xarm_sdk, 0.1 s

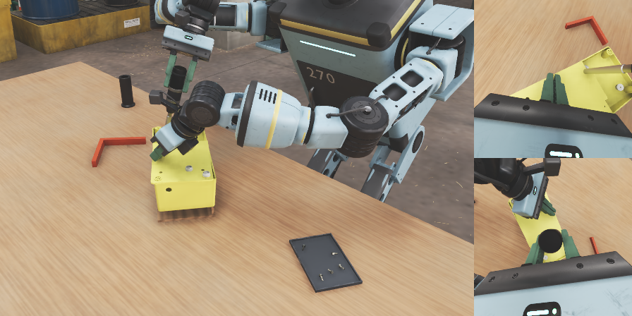R 553 -142 262, 51 13 -85, 63 -73 27, 33. L 645 -111 128, 17 -64 -75, -97 -26 -1, 2. Base. Camera 1160 668 656, -61 -61 -51, -71 70 0
right.set_servo_cartesian([553.3, -142.2, 262.1, 162.3, -26.9, 49.2])
right.set_gripper_position(253)
left.set_servo_cartesian([644.5, -110.7, 128.1, -179.5, -41.8, -75.5])
left.set_gripper_position(17)
base.move(0.0, 0.0, 0.0)

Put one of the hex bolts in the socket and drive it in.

right.set_servo_cartesian([552.8, -141.4, 257.8, 161.4, -26.4, 49.8])
right.set_gripper_position(0)
left.set_servo_cartesian([644.6, -110.4, 124.9, -179.6, -41.4, -75.4])
left.set_gripper_position(47)
base.move(0.0, 0.1, 0.0)
